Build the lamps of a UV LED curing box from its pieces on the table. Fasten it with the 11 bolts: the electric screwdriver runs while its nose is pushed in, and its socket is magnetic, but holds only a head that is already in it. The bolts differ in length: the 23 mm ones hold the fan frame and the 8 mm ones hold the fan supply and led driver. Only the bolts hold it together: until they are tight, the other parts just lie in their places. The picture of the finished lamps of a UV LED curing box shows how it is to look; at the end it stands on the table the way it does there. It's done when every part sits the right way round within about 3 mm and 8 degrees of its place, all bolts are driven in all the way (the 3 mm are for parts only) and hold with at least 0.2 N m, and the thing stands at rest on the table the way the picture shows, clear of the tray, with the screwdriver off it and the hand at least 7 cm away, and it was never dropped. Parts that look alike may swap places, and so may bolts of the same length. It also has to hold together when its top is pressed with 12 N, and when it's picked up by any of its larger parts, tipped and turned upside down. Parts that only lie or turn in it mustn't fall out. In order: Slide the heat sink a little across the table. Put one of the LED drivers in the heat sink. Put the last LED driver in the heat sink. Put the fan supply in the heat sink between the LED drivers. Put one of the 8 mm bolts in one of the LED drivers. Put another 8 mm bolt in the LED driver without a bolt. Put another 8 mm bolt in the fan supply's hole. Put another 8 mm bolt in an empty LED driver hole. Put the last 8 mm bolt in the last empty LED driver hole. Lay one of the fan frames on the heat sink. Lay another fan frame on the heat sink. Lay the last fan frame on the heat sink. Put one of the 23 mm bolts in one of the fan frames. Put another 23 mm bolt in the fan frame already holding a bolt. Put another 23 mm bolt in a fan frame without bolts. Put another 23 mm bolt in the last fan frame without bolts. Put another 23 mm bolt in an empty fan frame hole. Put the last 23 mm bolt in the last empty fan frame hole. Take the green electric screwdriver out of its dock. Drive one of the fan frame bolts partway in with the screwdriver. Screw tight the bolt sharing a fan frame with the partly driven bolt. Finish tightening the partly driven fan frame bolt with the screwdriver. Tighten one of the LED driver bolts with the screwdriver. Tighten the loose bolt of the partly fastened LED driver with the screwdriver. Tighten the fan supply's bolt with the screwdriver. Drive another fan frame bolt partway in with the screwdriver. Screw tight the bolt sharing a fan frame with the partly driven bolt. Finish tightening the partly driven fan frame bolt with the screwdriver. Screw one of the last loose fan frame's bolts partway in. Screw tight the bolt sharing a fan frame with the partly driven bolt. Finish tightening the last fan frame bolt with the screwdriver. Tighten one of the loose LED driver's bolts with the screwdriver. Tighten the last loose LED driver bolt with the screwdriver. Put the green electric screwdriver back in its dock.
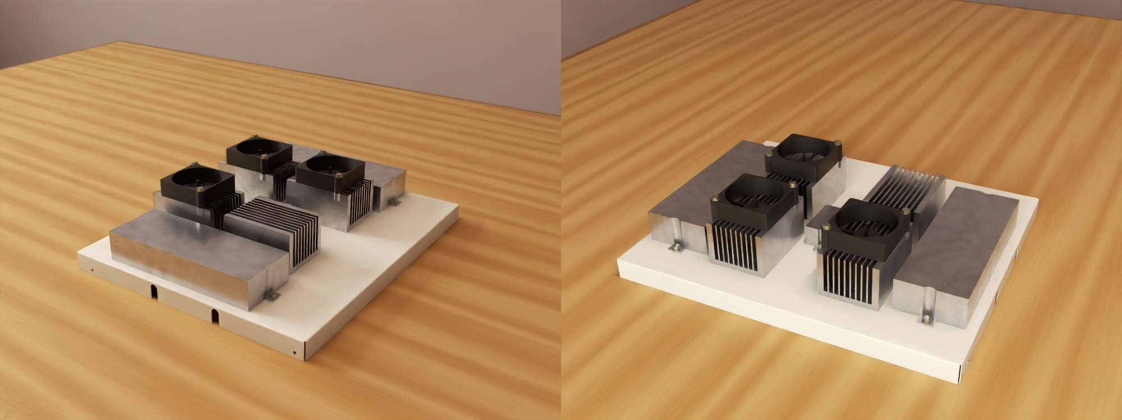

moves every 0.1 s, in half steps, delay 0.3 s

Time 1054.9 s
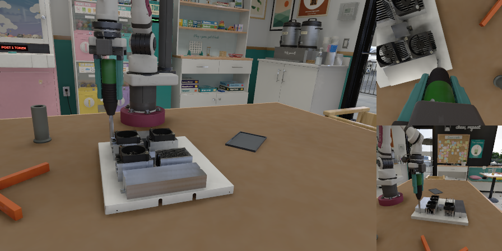C517 R451537416500600501400500502037

hold
R500506500
hold
hold
hold
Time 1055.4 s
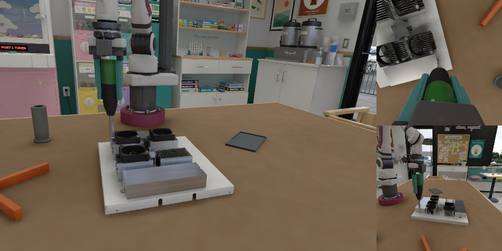C517 R451537416500600501400500502037

hold
hold
hold
hold
R499506498
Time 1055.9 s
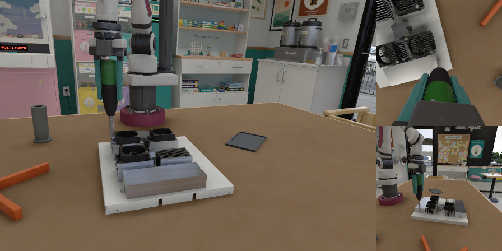C517 R451537416500600501400500502037

R499508498
hold
hold
hold
R500506500
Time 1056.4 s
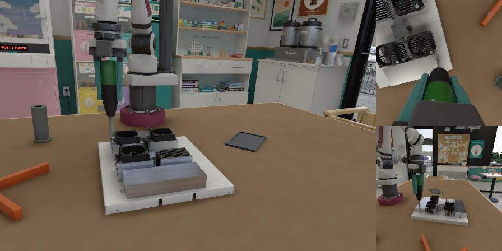C517 R451537416500600501400500502037

R500508500
hold
hold
hold
hold
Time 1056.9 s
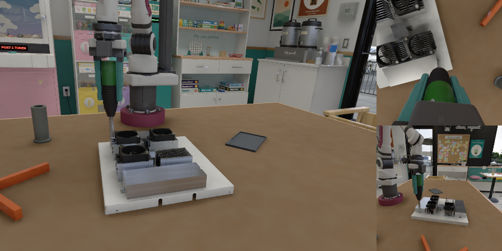C517 R451538416500600501400500502037

hold
hold
hold
hold
hold
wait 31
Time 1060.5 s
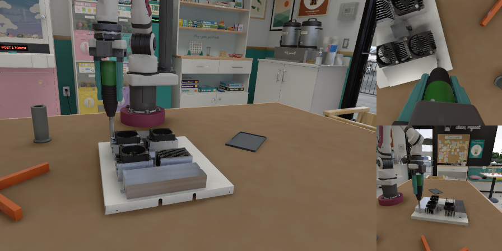C517 R451538416500600501400500502037

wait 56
R499504498
R499500498
R499494498
R500492500
R499490498
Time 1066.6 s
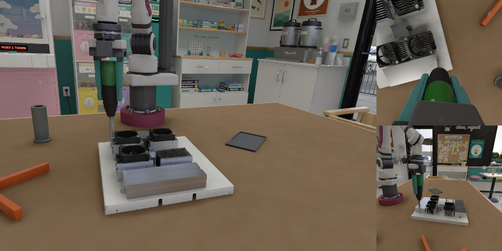C517 R451538416500600501400500502037

R497484497
R489472497
R480464497
R464452506
R447442519
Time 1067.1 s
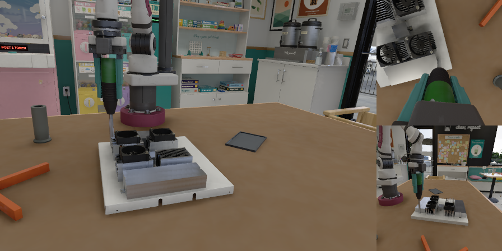C517 R451535416500600501400500502037

R432436532
R425434536
R417436538
R410438540
R405446538501498502500
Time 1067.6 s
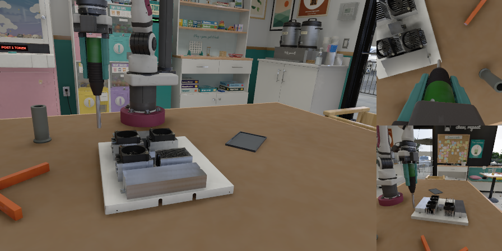C517 R439521420501600499400501502037

R401456532
R399466525
R399476517503500503500
R410492511
R424508511
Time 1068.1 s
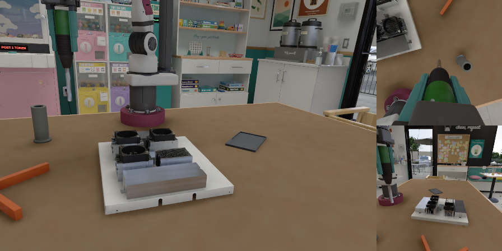C517 R417508429501600499400501501037

R446520509
R468530505
R486530502
R496524499
R499512498
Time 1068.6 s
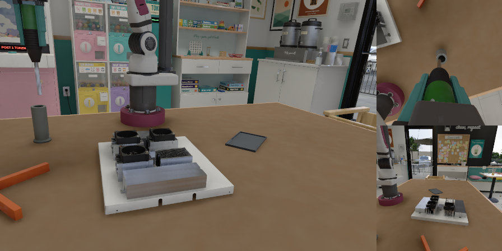C517 R397508433500600500400500501037

R499504498
hold
hold
hold
hold
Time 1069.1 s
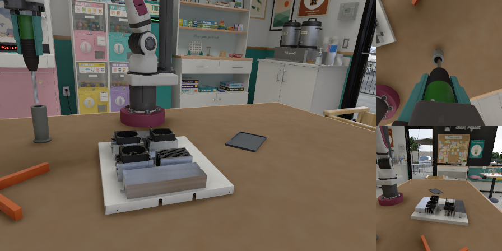C517 R395513433500600500400500501037

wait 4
R502504499
R504510501
R504520499
R502530499
R500542500
R500550500
R500552500
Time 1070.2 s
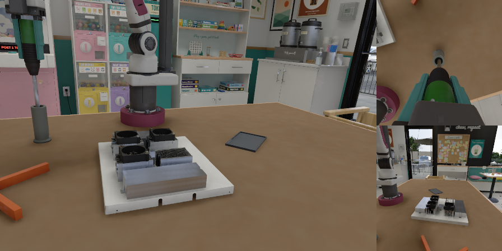C517 R395517432500600500400500501037

R500552500
R500546500
R501538502
R502530501
R500524500
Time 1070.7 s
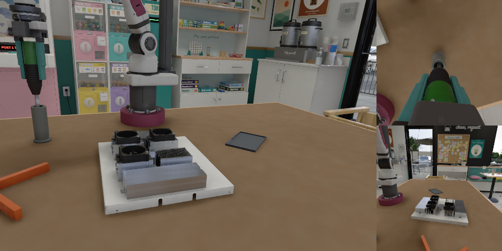C517 R395530432500600500400500501037

R500518500
R501512502
R502508499
R502508499
R499506498500498500500
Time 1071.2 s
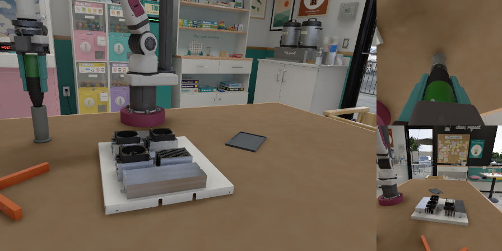C517 R395538432500600500400500501037

R499504498
R499504498
R499504498
hold
R499502496
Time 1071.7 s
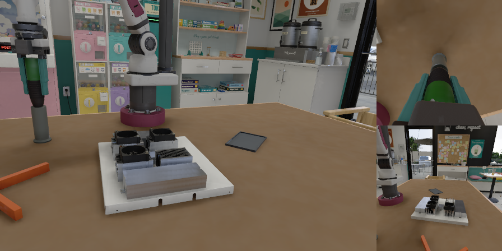C517 R395540433500600501400500501037

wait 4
R499504496498500501525
hold
hold
R500502500
hold
hold
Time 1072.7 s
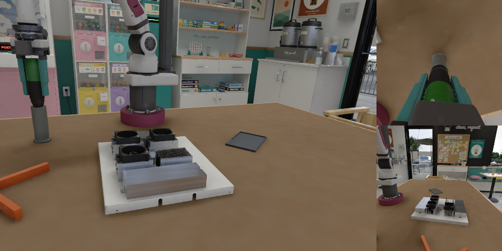C517 R395540432500600501400500501047

R500498500
R500482500
R500462500
R500440500
R499426498
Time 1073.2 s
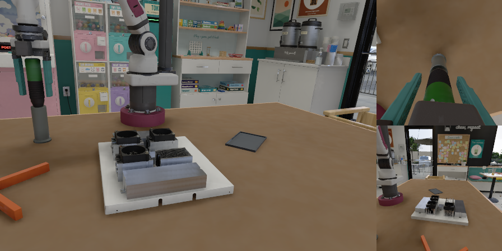C517 R395541432500600501400500501062

R500420500
R499420502
R499428502
R500442500
R502462499
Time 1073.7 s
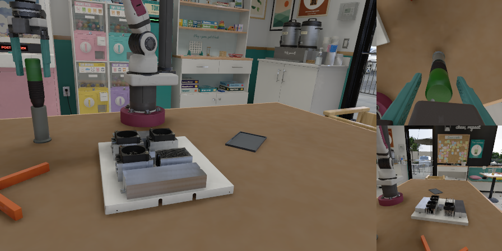C517 R395525432499600500400499501062

R500480500
R500492500
hold
hold
hold
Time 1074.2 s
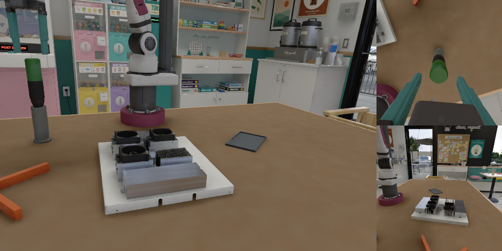C517 R395512433499600500400499501062

hold
hold
hold
hold
hold
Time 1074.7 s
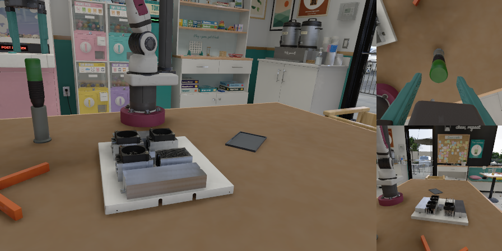C517 R395512433500600501400500501062

hold
hold
hold
hold
hold
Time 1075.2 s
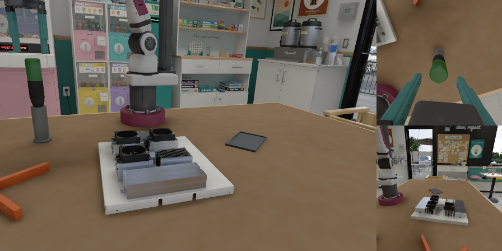C517 R395512433500600501400500501062

done
